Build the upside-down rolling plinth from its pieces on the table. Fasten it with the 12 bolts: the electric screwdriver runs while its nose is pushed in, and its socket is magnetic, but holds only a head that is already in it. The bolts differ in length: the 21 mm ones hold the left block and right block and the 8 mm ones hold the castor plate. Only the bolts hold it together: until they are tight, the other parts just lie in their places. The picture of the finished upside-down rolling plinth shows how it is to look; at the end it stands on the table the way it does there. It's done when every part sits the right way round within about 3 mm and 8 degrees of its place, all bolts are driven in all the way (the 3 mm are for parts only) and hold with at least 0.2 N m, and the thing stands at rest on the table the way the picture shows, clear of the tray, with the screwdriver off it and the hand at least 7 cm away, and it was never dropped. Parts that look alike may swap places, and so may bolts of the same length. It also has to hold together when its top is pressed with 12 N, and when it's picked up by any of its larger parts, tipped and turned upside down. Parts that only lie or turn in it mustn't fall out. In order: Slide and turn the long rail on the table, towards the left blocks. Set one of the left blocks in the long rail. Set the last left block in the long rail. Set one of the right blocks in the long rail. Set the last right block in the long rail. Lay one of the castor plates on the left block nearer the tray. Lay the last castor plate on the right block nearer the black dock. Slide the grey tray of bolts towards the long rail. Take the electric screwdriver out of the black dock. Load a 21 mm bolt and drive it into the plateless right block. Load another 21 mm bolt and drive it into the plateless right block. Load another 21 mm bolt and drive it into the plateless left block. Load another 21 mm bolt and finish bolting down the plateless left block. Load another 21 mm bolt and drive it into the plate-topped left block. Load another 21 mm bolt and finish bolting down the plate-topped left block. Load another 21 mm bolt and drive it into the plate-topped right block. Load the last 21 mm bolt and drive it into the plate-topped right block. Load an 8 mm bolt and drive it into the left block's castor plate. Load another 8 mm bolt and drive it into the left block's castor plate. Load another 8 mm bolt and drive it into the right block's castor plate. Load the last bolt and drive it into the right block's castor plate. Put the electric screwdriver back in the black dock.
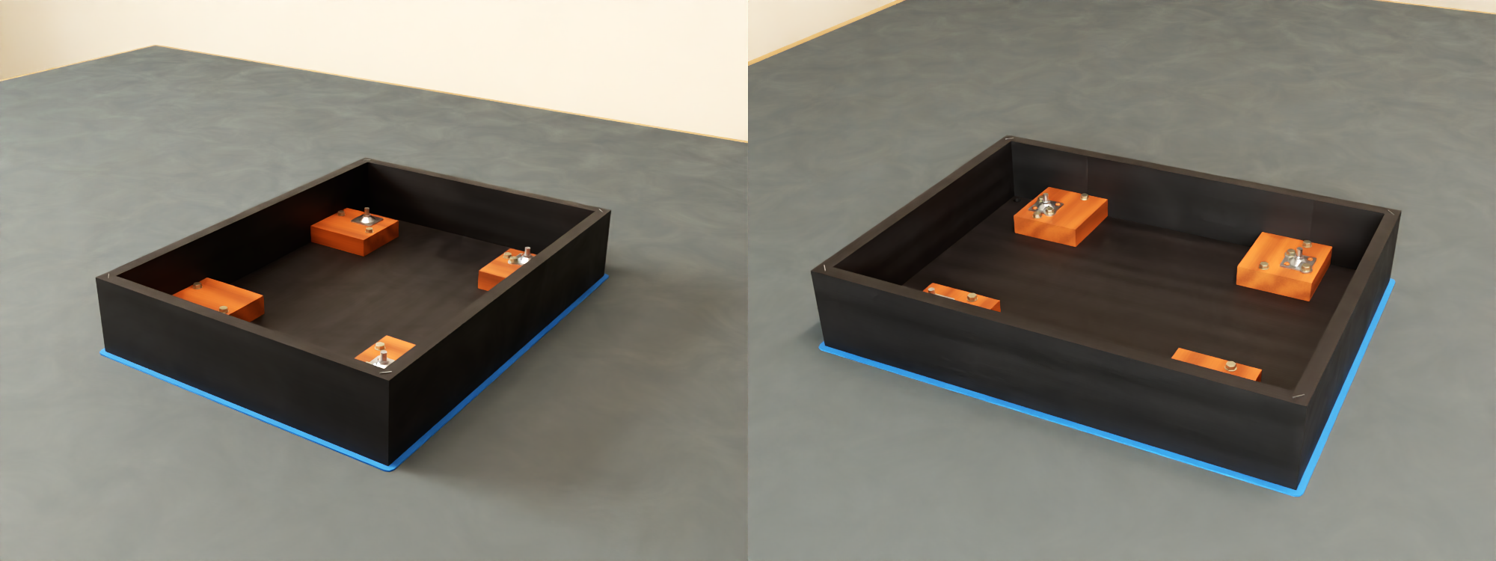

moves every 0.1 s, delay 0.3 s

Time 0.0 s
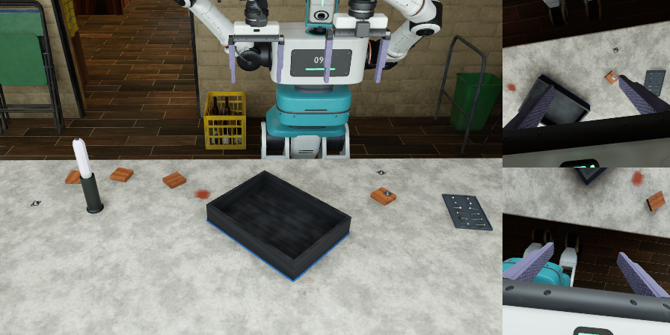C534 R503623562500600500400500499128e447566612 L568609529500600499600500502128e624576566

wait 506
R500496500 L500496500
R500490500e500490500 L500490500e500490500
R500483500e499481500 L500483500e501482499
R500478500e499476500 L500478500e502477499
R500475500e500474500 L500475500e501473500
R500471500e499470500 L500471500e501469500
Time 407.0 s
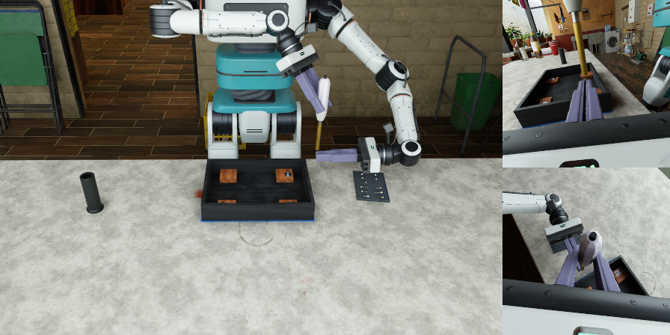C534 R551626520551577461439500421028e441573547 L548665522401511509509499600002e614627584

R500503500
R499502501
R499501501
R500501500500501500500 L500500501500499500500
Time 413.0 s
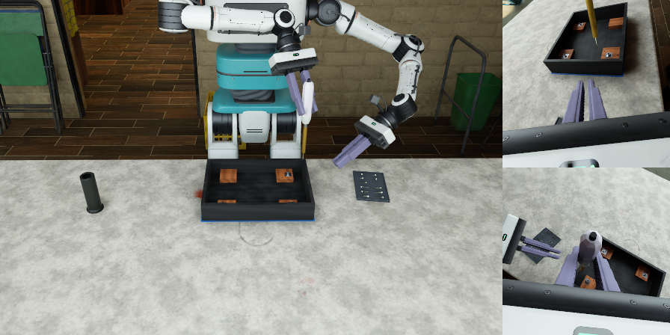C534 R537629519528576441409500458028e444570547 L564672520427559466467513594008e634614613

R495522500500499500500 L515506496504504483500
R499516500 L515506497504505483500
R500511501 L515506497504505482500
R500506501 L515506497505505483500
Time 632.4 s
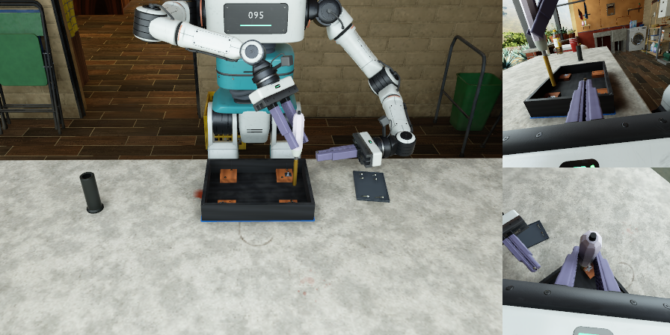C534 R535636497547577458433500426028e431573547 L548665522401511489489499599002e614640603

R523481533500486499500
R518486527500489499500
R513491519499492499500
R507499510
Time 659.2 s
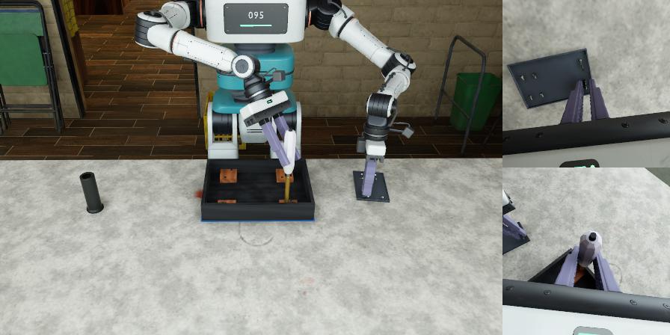C534 R526644480543577453426500433028e430579547 L585686504497599487485486402012e617620581

hold
hold
hold
hold
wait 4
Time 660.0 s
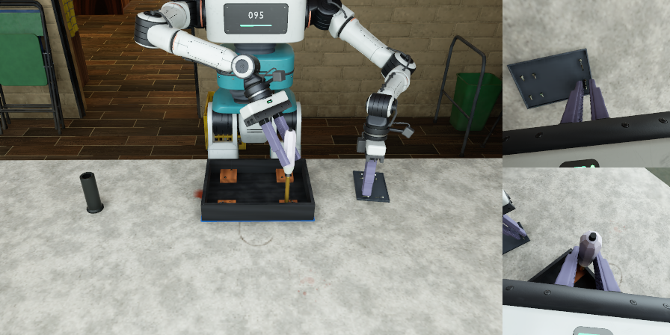C534 R526644480543577453426500433028e430579547 L585686504497599487485486402012e617620581

hold
hold
hold
hold
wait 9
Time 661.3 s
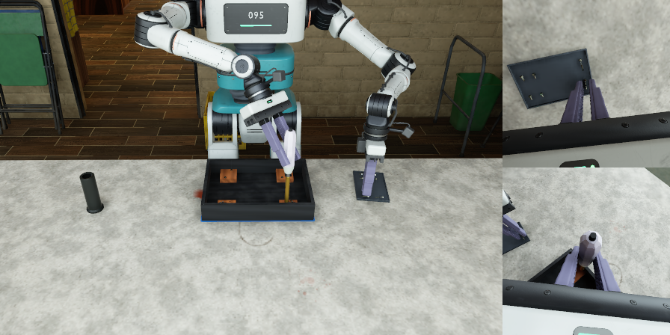C534 R526644480543577453426500433028e430579547 L585686504497599487485486402012e617620581

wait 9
L500501500
R500500499 L500503500
R500501498 L499505500
R500502499 L499505500
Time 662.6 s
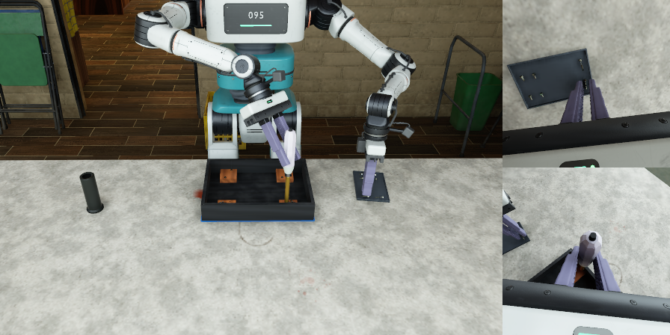C534 R526644480543577453426500433028e430579547 L585686504497599487485486402012e617620581

R500503500 L500504500
R500503500 L500504501
R500502500 L500503501
hold
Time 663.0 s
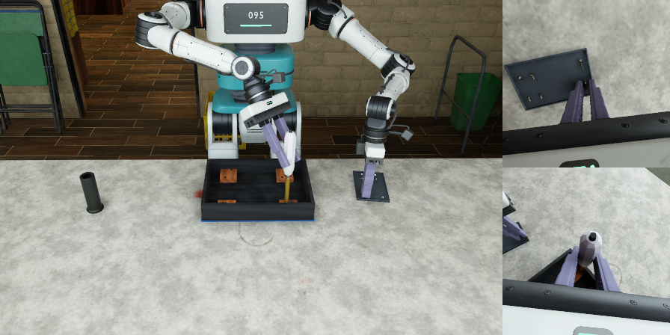C534 R526645479543577453426500433028e431580547 L585688504497599487485486402012e617621581

R500501500 L500500500500500500495
R500502501
R500503501 L500500501
L501500503
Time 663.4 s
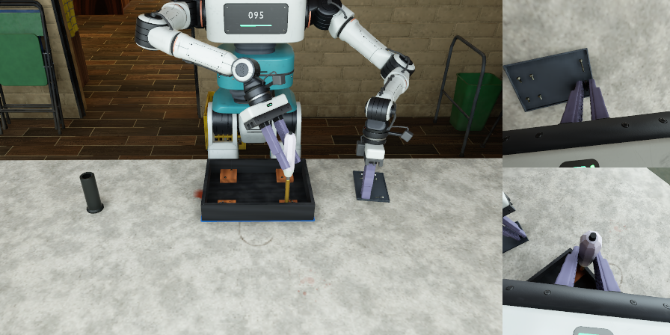C534 R526646479543577453426500433028e431581546 L585689504497599487485486402012e617621581

R500499500 L501500504
L500500505
L500500504
hold
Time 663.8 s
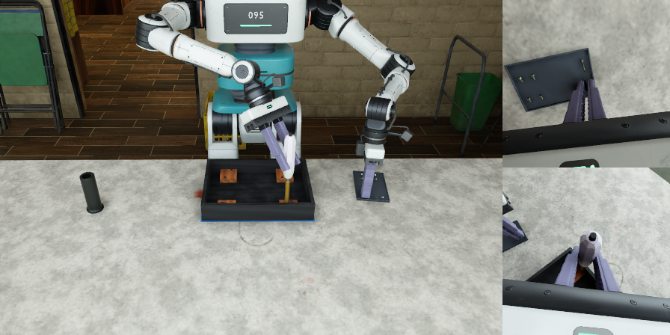C534 R526647479543577453426500433028e431581546 L585689505497599487485486402006e617621582

L501500500500500500505
hold
hold
hold
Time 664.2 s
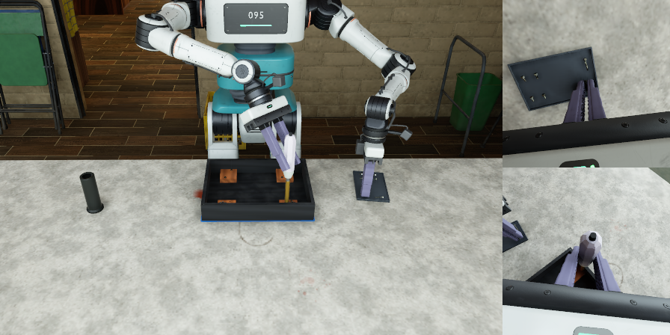C534 R526647479543577453426500433028e431581546 L585689506497599487485486402006e618621583

L499498500501500500500
L498495500503500500500
L498494501506500499500
L498496501507500498503
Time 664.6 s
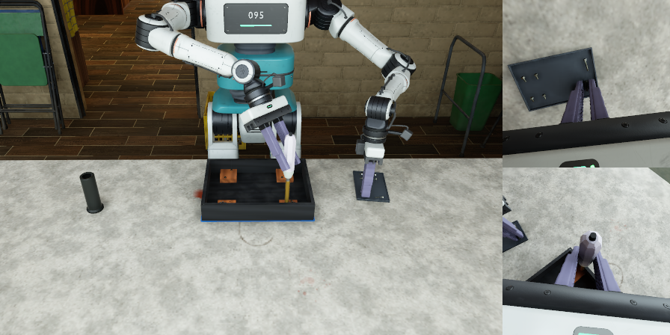C534 R526647479543577453426500433028e431581546 L585689506497599487485487402011e618621582

L497498500506500499500
L497499500505500499500
L499498501503500499495
L499499501502500500500
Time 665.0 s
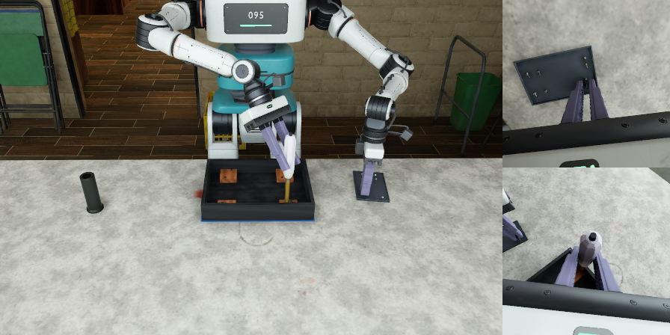C534 R526647479543577453426500433028e431581546 L584687506498600496485496401014e614620577

hold
L500500499500500500504
hold
L500499500
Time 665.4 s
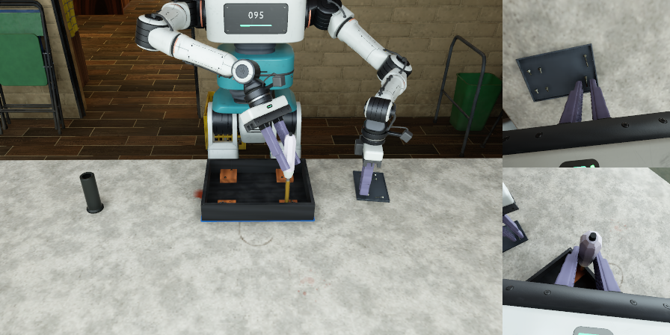C534 R526647479543577453426500433028e431581546 L583687506499600500485500401010e612620575

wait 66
R500500500 L500501500
R500502500 L500503500
R500504500 L500505500
R500505500 L500505500
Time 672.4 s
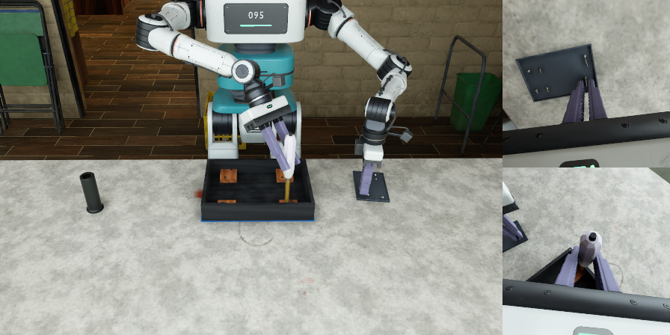C534 R526647479543577453426500433028e431581546 L583686506499600500485500401008e612620575

R500505500 L500505501
R500506501 L500504501
R499507501 L500503500
R499509501
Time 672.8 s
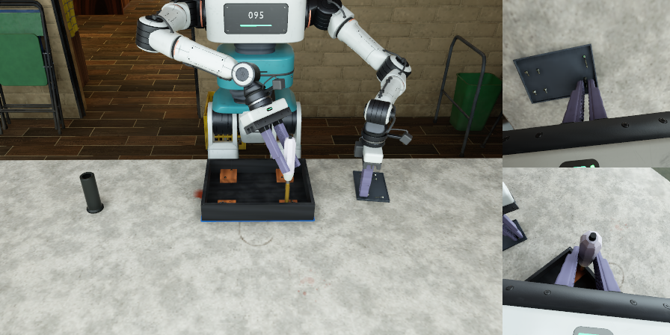C534 R526649479543577453426500433028e431582546 L583689506499600500485500401008e612621576

R499510500
L501501500
L501501500501500500491
hold
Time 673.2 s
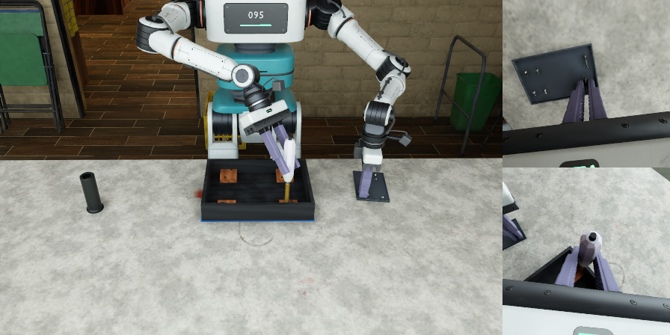C534 R526650479544576452426500433028e431583546 L583689506499600500485500401008e612621576

hold
hold
hold
hold
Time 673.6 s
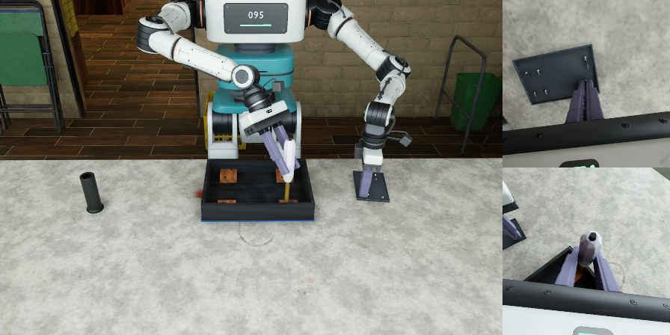C534 R526650479544576452426500433028e431583546 L584689506499600501485500401002e612621575

R500508500
hold
hold
hold
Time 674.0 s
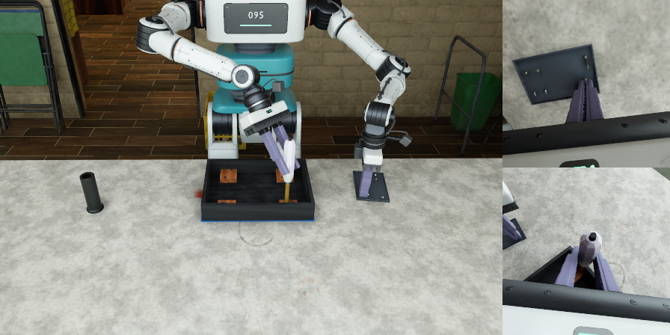C534 R526650479544576452426500433028e431583546 L584689506499600501485500401002e612621575

hold
hold
hold
hold
